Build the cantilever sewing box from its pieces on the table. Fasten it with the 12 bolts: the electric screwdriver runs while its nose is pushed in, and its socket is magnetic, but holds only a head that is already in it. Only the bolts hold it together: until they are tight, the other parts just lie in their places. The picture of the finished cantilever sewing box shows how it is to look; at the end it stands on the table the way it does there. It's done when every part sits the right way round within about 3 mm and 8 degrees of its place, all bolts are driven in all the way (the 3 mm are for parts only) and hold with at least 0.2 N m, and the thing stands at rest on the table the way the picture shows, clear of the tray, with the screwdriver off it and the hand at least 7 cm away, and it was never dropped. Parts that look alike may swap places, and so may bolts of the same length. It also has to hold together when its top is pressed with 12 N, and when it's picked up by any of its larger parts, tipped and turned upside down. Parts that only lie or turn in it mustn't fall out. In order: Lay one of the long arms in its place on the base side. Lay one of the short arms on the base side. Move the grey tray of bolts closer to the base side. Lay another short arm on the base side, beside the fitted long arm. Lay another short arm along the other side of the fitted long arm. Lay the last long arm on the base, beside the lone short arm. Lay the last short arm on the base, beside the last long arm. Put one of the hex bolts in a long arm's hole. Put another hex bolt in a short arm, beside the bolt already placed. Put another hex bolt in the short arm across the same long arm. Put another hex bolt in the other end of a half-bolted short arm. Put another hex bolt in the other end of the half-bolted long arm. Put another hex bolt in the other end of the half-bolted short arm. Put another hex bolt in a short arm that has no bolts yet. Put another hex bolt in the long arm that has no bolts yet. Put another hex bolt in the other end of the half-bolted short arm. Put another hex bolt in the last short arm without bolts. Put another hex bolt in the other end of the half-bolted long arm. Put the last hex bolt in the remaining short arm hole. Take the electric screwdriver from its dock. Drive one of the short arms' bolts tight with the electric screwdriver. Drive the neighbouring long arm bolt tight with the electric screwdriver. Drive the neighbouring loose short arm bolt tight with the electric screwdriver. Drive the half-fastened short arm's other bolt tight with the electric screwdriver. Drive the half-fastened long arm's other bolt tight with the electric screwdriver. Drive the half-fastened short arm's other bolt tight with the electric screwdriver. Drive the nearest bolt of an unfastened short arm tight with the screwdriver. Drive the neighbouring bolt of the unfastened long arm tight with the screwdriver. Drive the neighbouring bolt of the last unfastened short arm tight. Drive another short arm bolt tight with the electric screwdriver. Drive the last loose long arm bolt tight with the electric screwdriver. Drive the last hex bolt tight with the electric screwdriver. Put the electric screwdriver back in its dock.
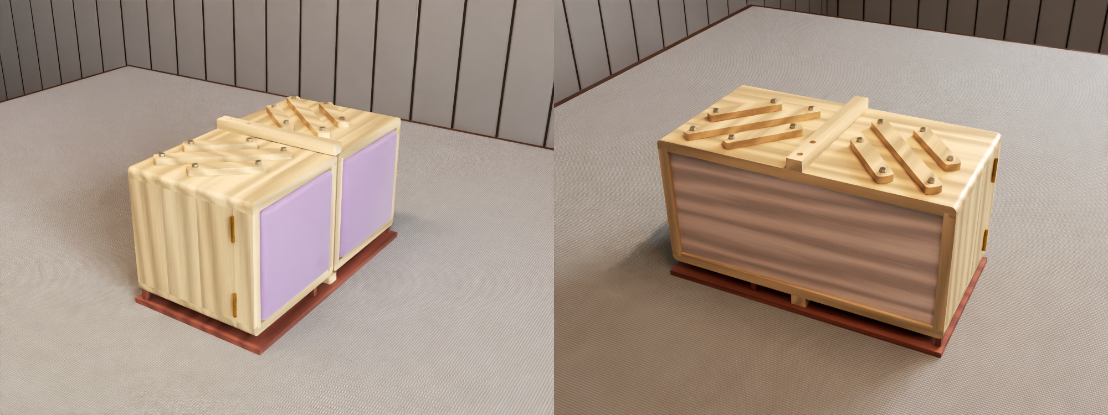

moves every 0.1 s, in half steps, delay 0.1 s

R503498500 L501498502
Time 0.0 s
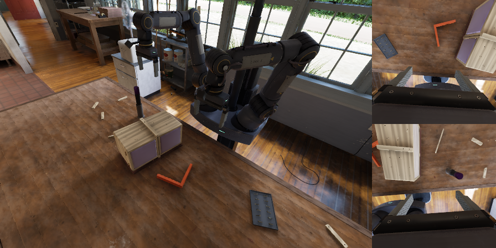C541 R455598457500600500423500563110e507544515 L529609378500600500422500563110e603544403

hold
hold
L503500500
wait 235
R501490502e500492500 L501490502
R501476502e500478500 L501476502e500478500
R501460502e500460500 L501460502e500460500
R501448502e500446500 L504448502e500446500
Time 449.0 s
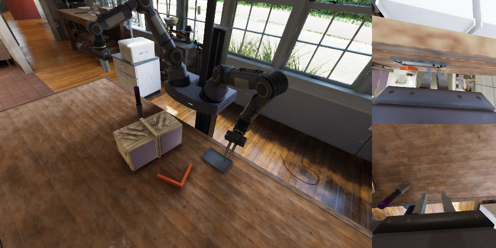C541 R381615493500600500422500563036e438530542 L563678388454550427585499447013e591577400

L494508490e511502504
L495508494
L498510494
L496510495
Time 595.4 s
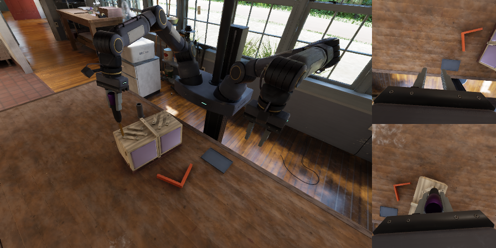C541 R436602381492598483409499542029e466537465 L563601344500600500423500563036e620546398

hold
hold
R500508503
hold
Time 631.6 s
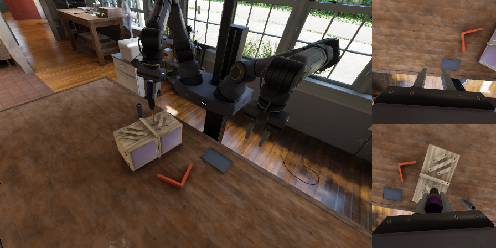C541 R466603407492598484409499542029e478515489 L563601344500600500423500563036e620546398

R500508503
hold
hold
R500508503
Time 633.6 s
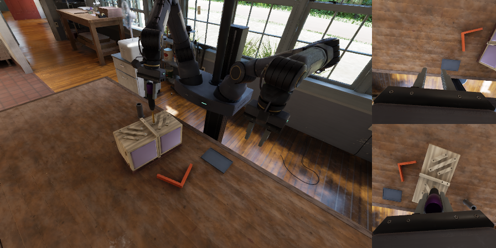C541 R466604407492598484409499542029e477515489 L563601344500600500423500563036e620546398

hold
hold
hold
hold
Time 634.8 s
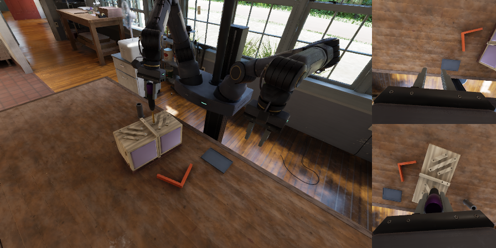C541 R466604407492598484409500542029e477515489 L563601344500600500423500563036e620546398

R500508503
hold
hold
hold
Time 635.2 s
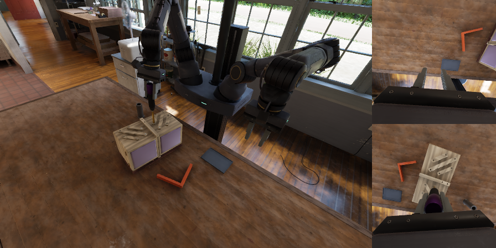C541 R466605407492598484409500542029e477515489 L563601344500600500423500563036e620546398

hold
hold
hold
Re490504498
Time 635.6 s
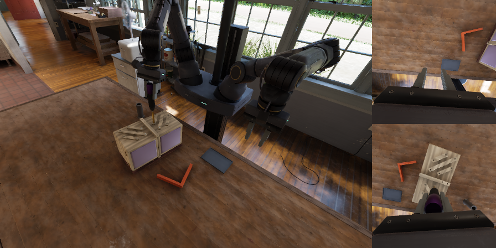C541 R466605407492598484409500542029e477515489 L563601344500600500423500563036e620546398

R500504503
R500492503
R501476502
R509470492
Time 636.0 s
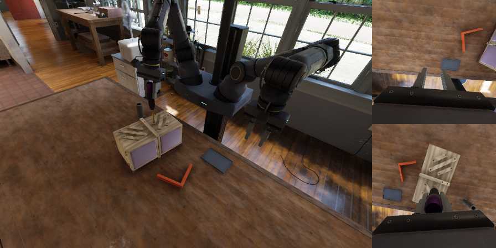C541 R466603407492598484409499542029e477515490 L563602344500600500423500563036e620546398

R518464481
R530480471
R536492463
R530502471
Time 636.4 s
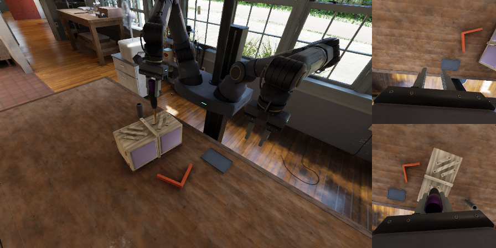C541 R471599402492598484409500542029e478516488 L563601344500600500423500563036e620545398

R517508485
R504506499
hold
hold
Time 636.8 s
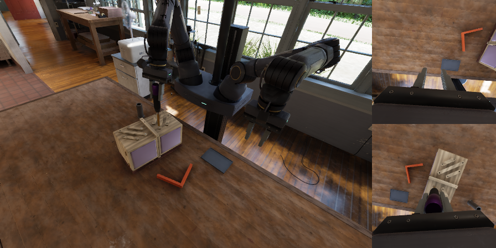C541 R474600399492598483409500542029e480517483 L563601344500600500423500563036e620545398

hold
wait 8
R501502504
R503506503
R501510504
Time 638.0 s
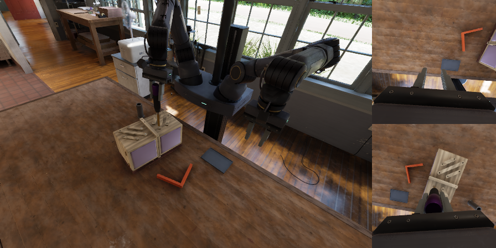C541 R474601399492598483409500542029e480517483 L563601344500600500423500563036e620545398

R501510504
R500510506
R500512503
R500508503
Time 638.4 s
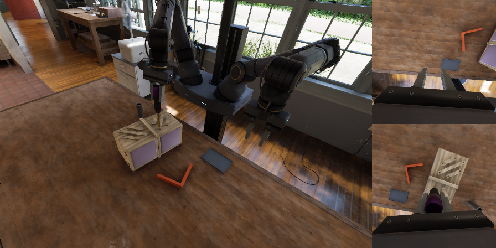C541 R474602399492598483409500542029e480517483 L563601344500600500423500563036e620546398

hold
R501508504499502498500
hold
R501508501
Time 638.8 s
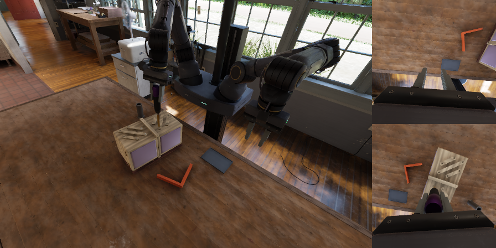C541 R474602399491598484409499542029e480518483 L563601344500600500423500563036e620546398

hold
hold
R500506503
R500508503
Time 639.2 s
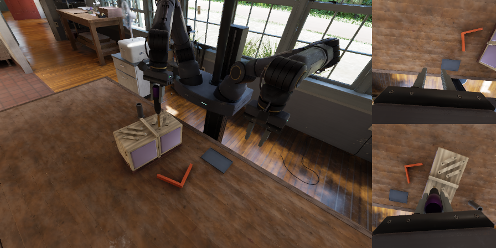C541 R474603399492598484409500542029e480518483 L563601344500600500423500563036e620546398

hold
hold
R498508501
hold
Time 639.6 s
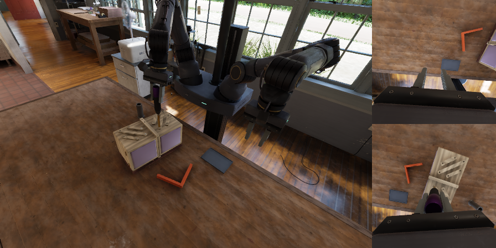C541 R474603399492598484409500542029e480518483 L563601344500600500423500563036e620546398

R500508503
R500508503
hold
hold
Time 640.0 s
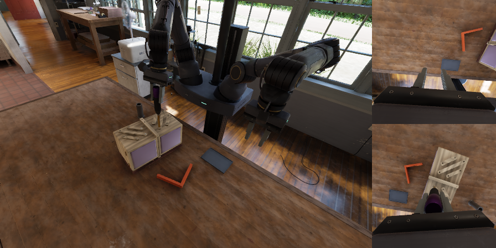C541 R474603399492598484409500542029e480518482 L563601344500600500423500563036e620546398

R500508503
hold
R500508503
hold
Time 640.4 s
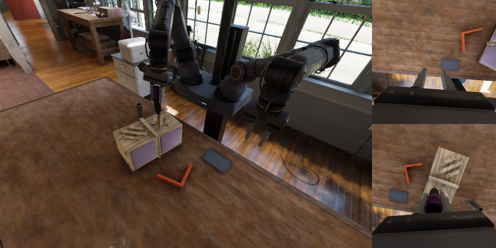C541 R474603399492598484409500542029e480518482 L563601344500600500423500563036e620546398

hold
R498508501
hold
R500510503
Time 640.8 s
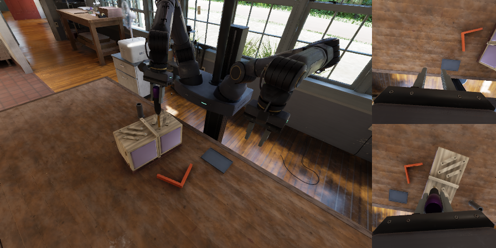C541 R474604399492598484409500542029e480518482 L563601344500600500423500563036e620546398

hold
R500508503
hold
hold
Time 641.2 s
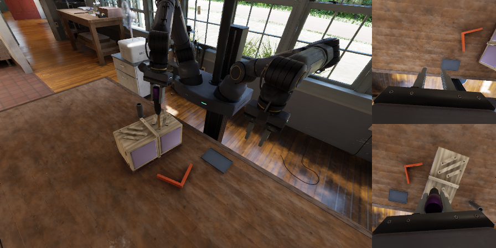C541 R474604399492598484409500542029e480518482 L563601344500600500423500563036e620546398

hold
hold
R500508503
hold
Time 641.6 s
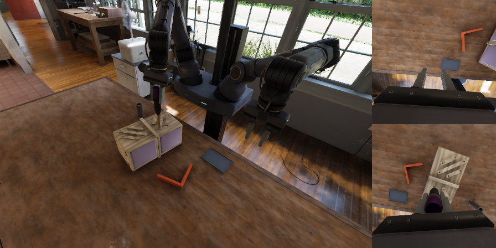C541 R474604399492598484409500542029e480518482 L563601344500600500423500563036e620546398

R500510503
hold
hold
hold
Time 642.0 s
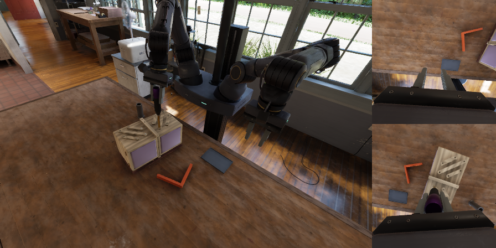C541 R474604399492598484409500542029e480518482 L563601344500600500423500563036e620546398

hold
hold
hold
hold
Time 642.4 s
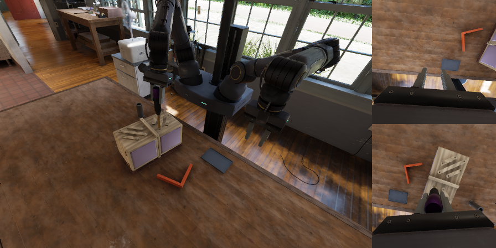C541 R474604399492598484409500542029e480518482 L563601344500600500423500563036e620546398

hold
R500508503
hold
hold
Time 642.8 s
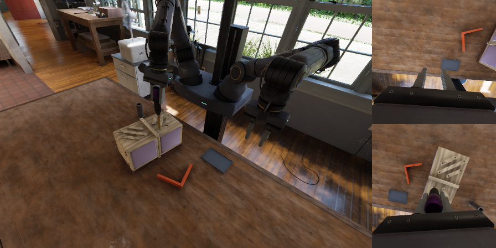C541 R474604399492598484409500542029e480518482 L563601344500600500423500563036e620546398

hold
R498508501
hold
hold
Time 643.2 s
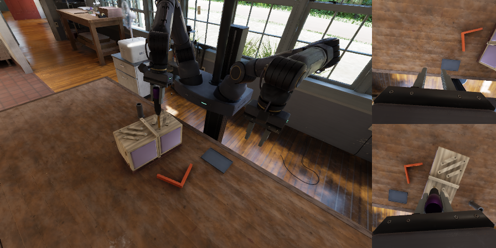C541 R474604399492598484409500542030e480518482 L563601344500600500423500563036e620546398

R500508503
hold
hold
hold
hold
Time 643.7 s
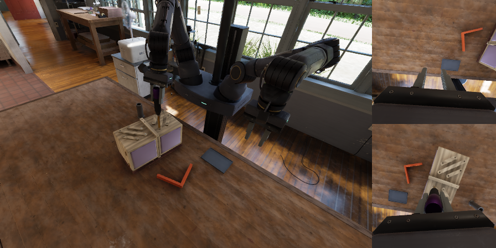C541 R474605399492598484409500542030e480518482 L563601344500600500423500563036e620546398

R500510503
hold
hold
hold
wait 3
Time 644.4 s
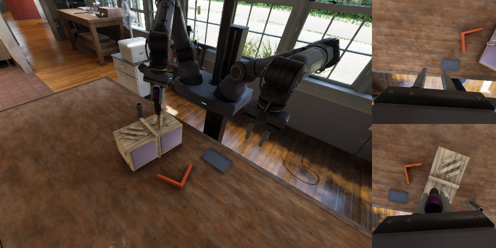C541 R474605399492598484409500542030e480518482 L563601344500600500423500563036e620546398

hold
R500504503
R500490503
R501476504
R509470511
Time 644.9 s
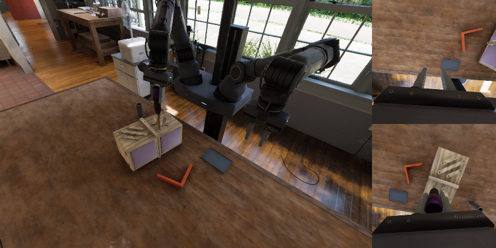C541 R474603399492598484409500542030e480518482 L563602344500600500423500563036e620546398

R521466521
R536480535
R539494538
R529504527
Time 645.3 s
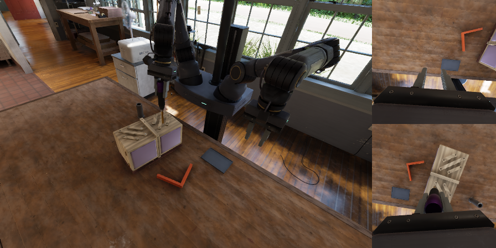C541 R481599404492598483409500542030e482514488 L563601344500600500423500563036e620545398

R515510514
R504506507
hold
hold
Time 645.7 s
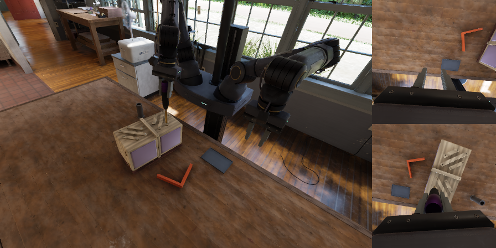C541 R482600406492598483409500542030e483514489 L563601344500600500423500563036e620546398

hold
hold
hold
R500498503
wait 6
R501500504
R502506506
R502510506
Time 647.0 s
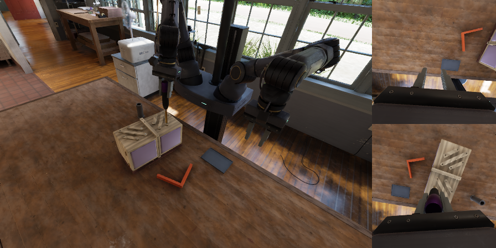C541 R483601406492598483409500542030e483514489 L563601344500600500423500563036e620546398

R501510504
R498510504
R498510504
hold
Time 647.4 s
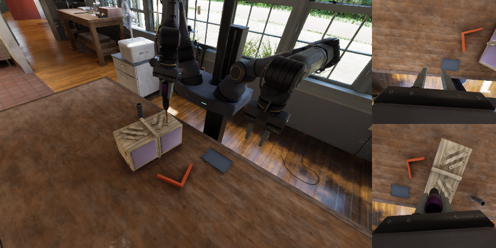C541 R483602406492598483409500542030e483514489 L563601344500600500423500563036e620546398

hold
hold
hold
R500506503
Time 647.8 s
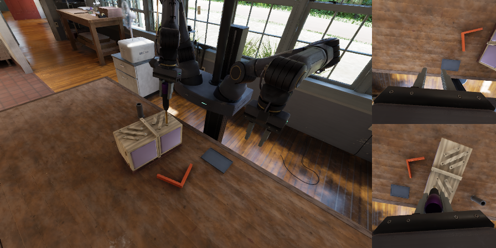C541 R483603406492598483409500542030e483514489 L563601344500600500423500563036e620546398

R500508503
hold
hold
hold
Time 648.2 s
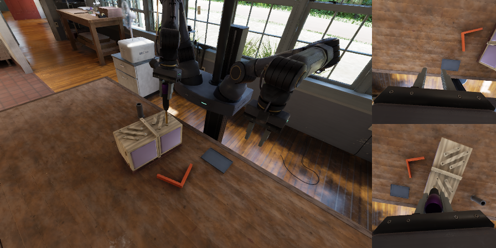C541 R483603406492598484409500542030e483514488 L563601344500600500423500563036e620546398

R500508503
hold
hold
hold
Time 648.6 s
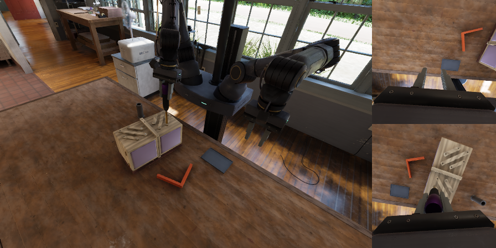C541 R483603406492598484409499542030e483514488 L563601344500600500423500563036e620546398

hold
hold
R498508504
hold
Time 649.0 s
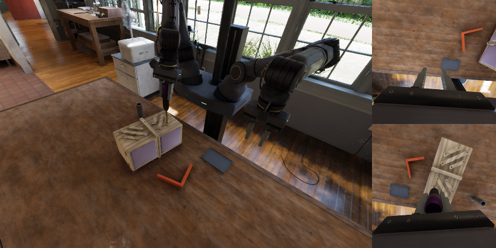C541 R483603406492598484409499542030e483514488 L563601344500600500423500563036e620546398

hold
R500506503
hold
R500508503
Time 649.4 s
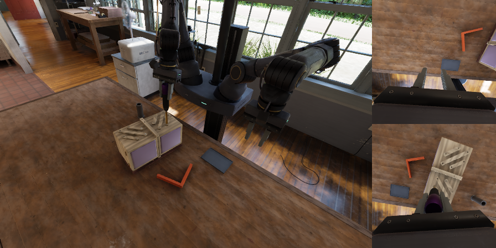C541 R483603406492598484409500542030e483514488 L563601344500600500423500563036e620546398

hold
hold
hold
hold
